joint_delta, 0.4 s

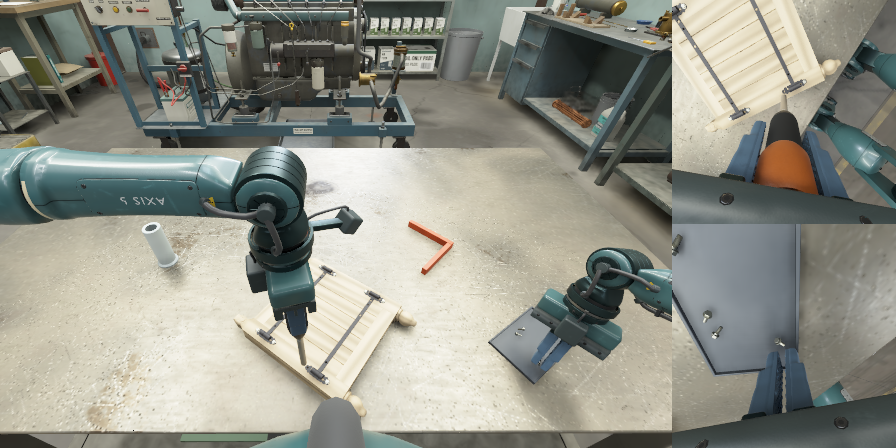R joints 41 67 -61 89 -89 81 63, 374 -375 28, -23 25 -94, -73 -68 0, 6. L joints 91 28 -92 118 -90 88 14, 357 57 207, 0 -2 -100, -97 -26 0, 37. Torso joints 404. Base. Head 0 41. Camera 114 0 580, 75 0 -66, 0 -100 0

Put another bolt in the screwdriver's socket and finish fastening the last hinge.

R509471499441529539442502 L494492485495486486504491 T503
